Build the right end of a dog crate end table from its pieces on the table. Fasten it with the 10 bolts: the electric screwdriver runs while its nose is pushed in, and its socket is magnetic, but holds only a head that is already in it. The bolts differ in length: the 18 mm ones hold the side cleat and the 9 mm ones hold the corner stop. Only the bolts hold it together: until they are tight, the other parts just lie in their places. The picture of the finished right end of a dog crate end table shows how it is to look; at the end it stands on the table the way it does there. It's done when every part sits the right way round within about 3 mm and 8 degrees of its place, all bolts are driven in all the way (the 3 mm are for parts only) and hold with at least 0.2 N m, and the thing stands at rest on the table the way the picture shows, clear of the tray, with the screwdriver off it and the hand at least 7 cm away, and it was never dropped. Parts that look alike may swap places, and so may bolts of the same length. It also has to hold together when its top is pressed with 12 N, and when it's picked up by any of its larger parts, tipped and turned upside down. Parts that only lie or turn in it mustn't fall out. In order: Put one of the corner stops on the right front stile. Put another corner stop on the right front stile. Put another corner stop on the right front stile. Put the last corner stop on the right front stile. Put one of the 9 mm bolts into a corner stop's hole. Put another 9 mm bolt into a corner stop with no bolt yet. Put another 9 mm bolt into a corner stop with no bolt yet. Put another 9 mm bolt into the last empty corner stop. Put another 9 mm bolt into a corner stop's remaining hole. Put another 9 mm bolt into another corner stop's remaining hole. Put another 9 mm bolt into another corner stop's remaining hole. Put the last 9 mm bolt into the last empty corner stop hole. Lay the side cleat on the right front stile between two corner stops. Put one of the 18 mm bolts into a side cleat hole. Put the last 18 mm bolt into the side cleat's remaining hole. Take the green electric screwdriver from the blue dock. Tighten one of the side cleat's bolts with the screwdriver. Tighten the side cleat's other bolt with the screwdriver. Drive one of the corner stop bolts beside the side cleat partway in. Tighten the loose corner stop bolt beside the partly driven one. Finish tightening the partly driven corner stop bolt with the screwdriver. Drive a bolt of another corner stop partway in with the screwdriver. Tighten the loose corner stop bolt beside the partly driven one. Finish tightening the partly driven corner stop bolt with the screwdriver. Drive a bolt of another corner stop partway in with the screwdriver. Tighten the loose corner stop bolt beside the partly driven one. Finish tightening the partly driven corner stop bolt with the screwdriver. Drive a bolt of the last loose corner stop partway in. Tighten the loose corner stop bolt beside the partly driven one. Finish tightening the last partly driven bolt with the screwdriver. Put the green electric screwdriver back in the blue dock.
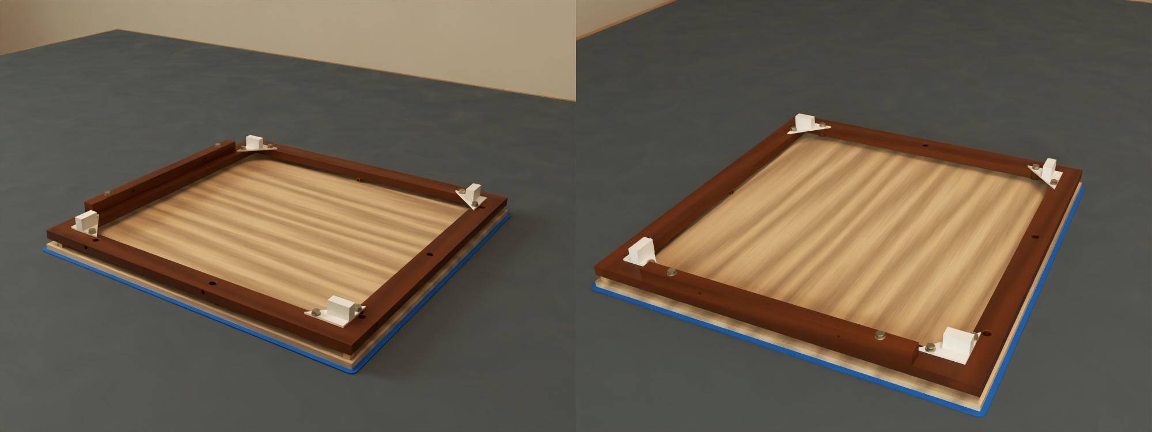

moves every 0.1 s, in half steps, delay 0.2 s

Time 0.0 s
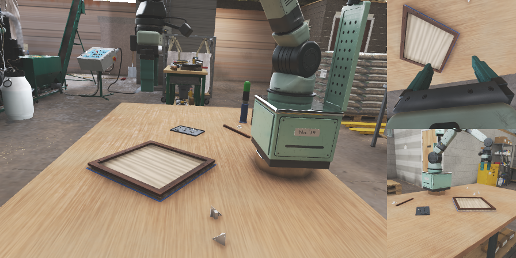C517 R479523419500600500503500400094e543427453

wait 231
R504504496500498500460
R513516488500494500460
R525530474500488503460
R534544460500482503460
R541554451498478504460
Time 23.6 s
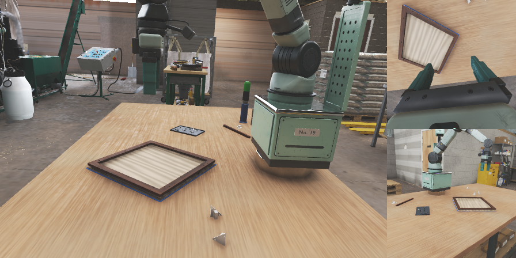C517 R481525417500600500507500400083e543427453

R547560445500474506463
R549560441500474506500
R549562441498474504500
R546558446498476504500
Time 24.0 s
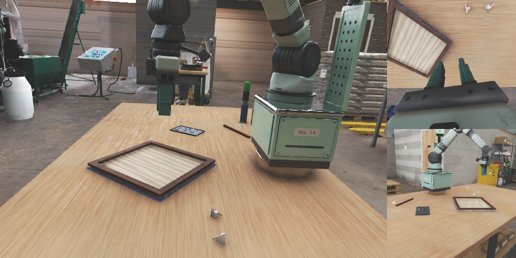C517 R490537406496600499524500403029e544429447

R537546457498480504500
R529536467499484501500
R522526477499488501500
R518520481499492501500
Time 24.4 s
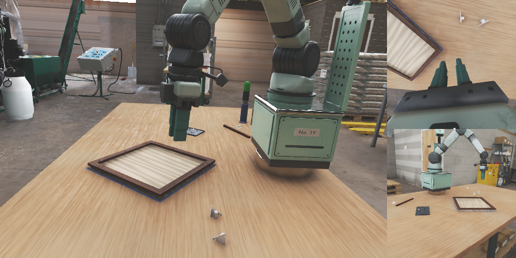C517 R499549395494600498540500408025e544433439

R522526474499490501500
R530538464500484503500
R540550452498478504500
R546558444496474504500
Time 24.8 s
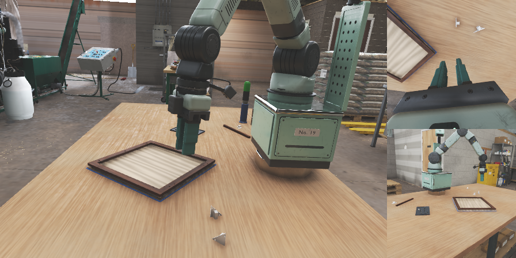C517 R504555390493600496547500412025e544436435

R551564444496474504500
R553562445497474503500
R547556448497476503500
R538550453497480503500
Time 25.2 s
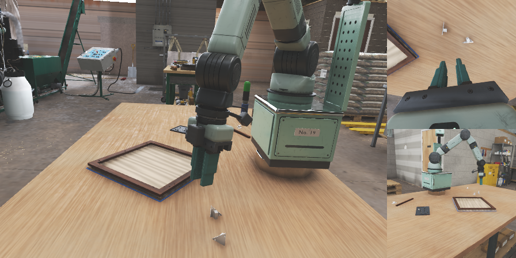C517 R515568378491599493563500422025e546443425

R531540463497484503500
R518526478499490501500
R507512490
R503502497
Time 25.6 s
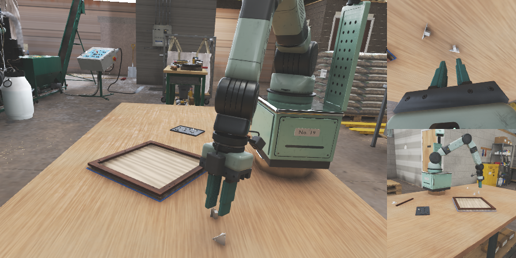C517 R522577369490599490573500432025e548451416

hold
hold
hold
hold
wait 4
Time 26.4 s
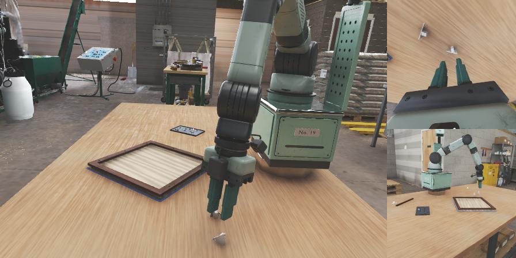C517 R523578368491599490574500433025e548452415

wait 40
R501502501497498503500
R503508503491498508500
R506514503484498515500
R508518503478498520500
R508520503475498523500
R510520505474498525500
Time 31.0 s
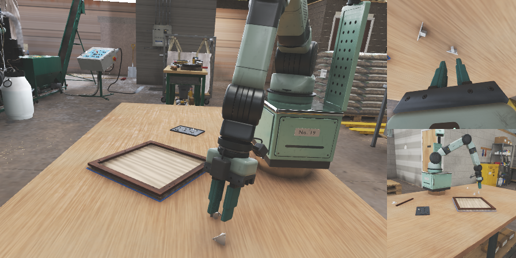C517 R523580369485597483575500434025e552451413

R510518507472496523500
R510520507471496524500
R510518507472498526500
R511516506474498525500
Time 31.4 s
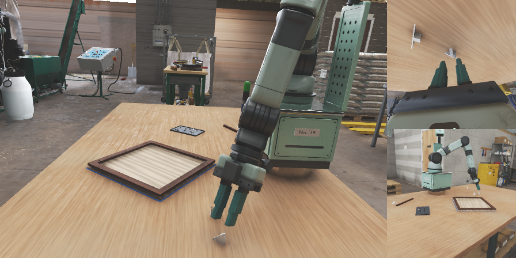C517 R525584370469588465576500435025e568455403

R507516504477498519500
R503520500485498511500
R499524496493498507500
R496526493
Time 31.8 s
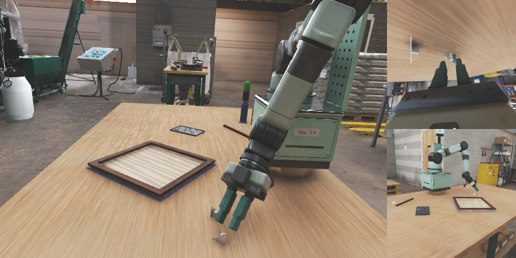C517 R527588371456574448577501436025e579467395

R495522494e503528492
R494512497
hold
R500500500
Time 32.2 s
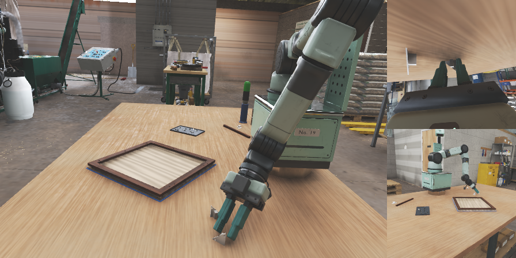C517 R526592370455570445578501437025e580475392

R500500500500500500476
hold
R500500500
hold
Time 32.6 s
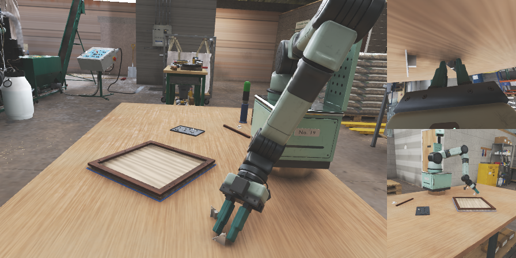C517 R526593370455570445578501437019e580475392

hold
hold
hold
hold
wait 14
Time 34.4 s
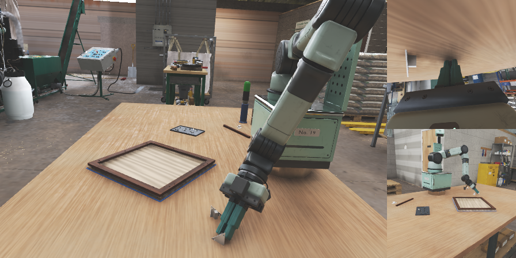C517 R526593370455570445578501437007e580475392

R500496500
R500480500
R501464501
R501456504501500499500
R500458511504500496500
R498470530512500492500
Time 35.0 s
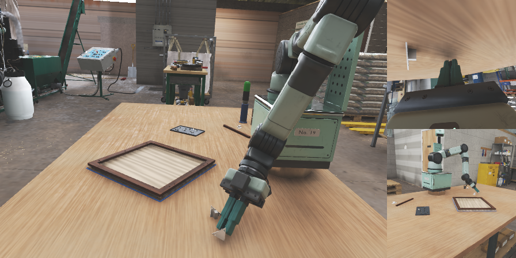C517 R526589370455570445578501437007e580471393

R497482547519498485500
R496494564525498480500
R496500572528498477500
R496500578528498477500
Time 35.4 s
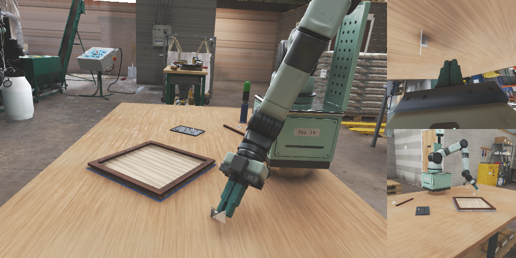C517 R526583376460577451578501437007e576460399

R496498581529498476500e432456556
R497496582531498477500
R499496581531498477500
R497498582531498477500
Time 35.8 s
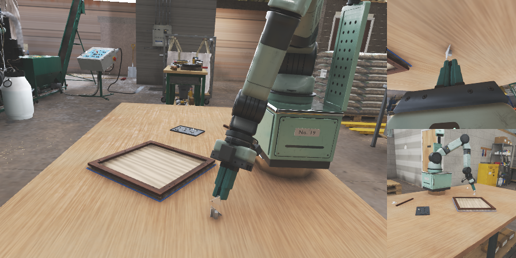C517 R525582393475591468579501439007e562450409

R496498581531498477500
R493496580531498477500
R493494583531498477500
R494492579528498477500
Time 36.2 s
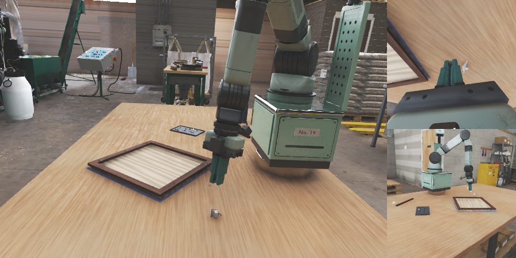C517 R525582410491599490580501440007e544443426

R497492582529498476500
R499492578531498477500
R497492579531498477500
R496492581529498478500
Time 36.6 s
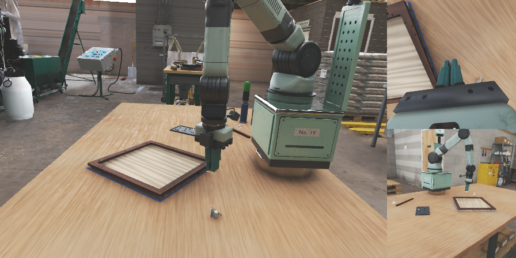C517 R524580428508599512581500442007e526445447

R494490582532498478500
R494488579532498478500
R493488580530498480500
R493490578530498480500
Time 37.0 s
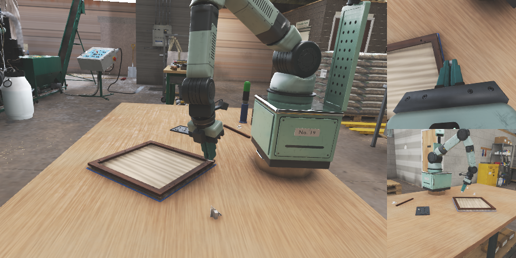C517 R523578446524591534582500443007e520449455

R496496569529496481500
R497514552523498487500
R496532537516498491500
R498540521509498495500
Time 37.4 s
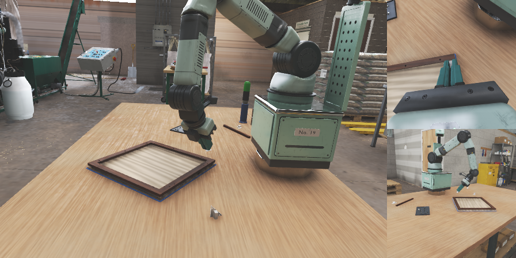C517 R522576462536577553583499444007e515454457

R500542511
R500526503e490524501
hold
hold
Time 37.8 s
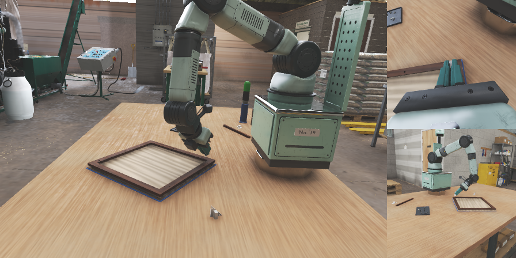C517 R521584468539571559584500445007e511464454

hold
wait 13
R499502499
R499510496
R499516496
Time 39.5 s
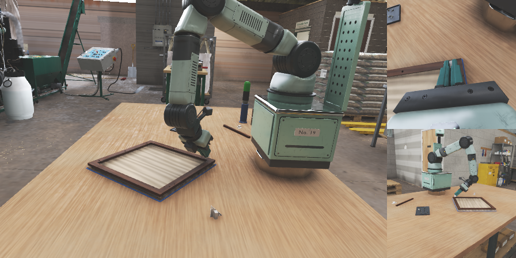C517 R521585468539571559584500445007e510465455

R499516496
R497512497
hold
hold
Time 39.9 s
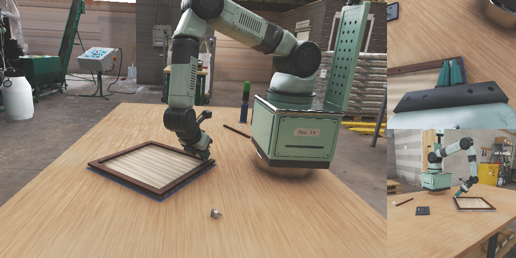C517 R521587467539571559584500445007e509468454

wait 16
R500500500501500499515
R500500500501500499511
hold
hold
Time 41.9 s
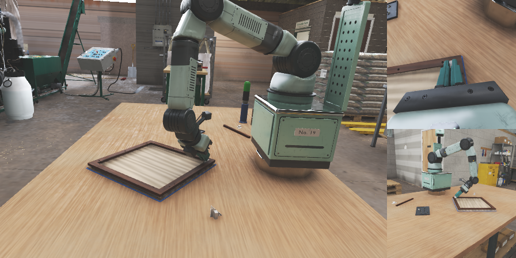C517 R521588467539571559584500445007e509469454

hold
R499490496
R495476491
R493470490
R493470490
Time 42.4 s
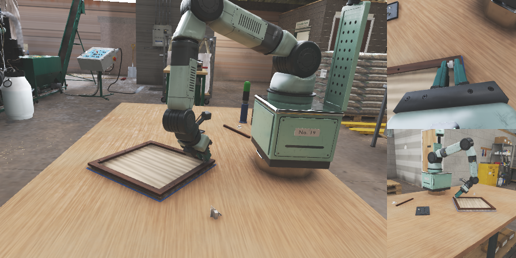C517 R521587467539570559584500445018e509468454

R496478493
hold
hold
hold
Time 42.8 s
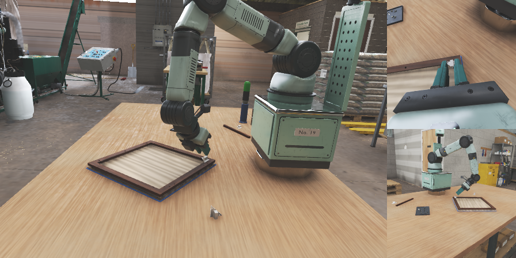C517 R519581464539571559584500445018e511463454

hold
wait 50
R502500496499502501496
R508500485497508503500
R514500471496516504500
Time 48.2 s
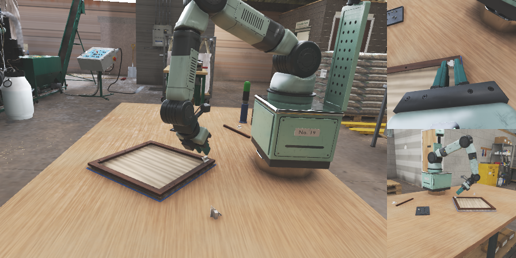C517 R519581464539570559584500445018e511463454

R520500454496524507500
R526500443494530508500
R529500437494532511500
R531500433495534513500
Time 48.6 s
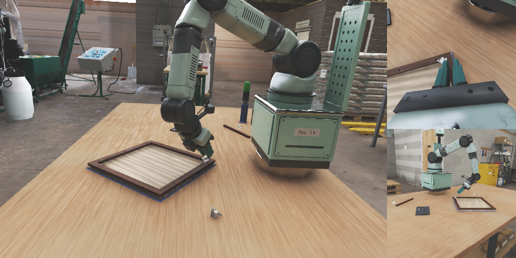C517 R523581457544574551575501434014e512462454

R532498432495536513500
R532498432495536513500
R532500432497536511500
R529500435497534511500
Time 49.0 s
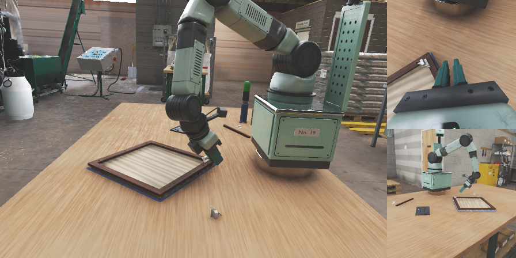C517 R529581444548579539558504419014e514460452

R531500436498534513500
R533498436501534513500
R533498439501534513500e516488479
R533498436501536513500
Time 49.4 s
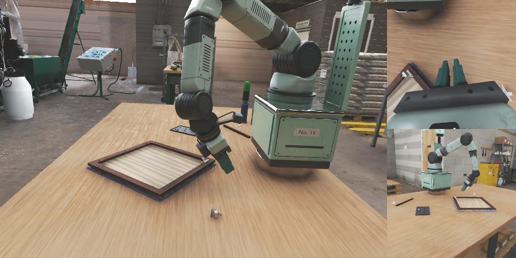C517 R537581428548585523532508405014e517457447

R535498438501536513500
R536498442502534511500
R534498449504530510500
R528498457503526509500
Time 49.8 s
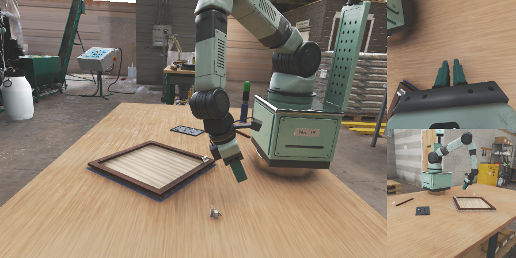C517 R544581414544589512505512401014e522454441

R522498468501520507500
R516498477501516504500
R513500479501514504500
R518500475503516506500
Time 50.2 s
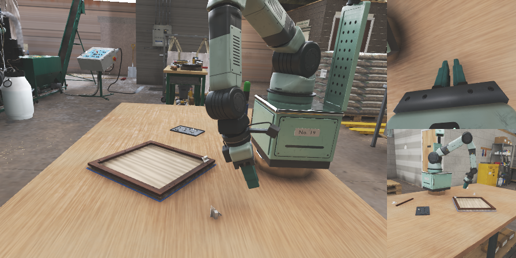C517 R550580406540591507486514402014e528452435

R524500464505522506500
R531500457507528507500
R534498452508530509500
R537496449508532509500
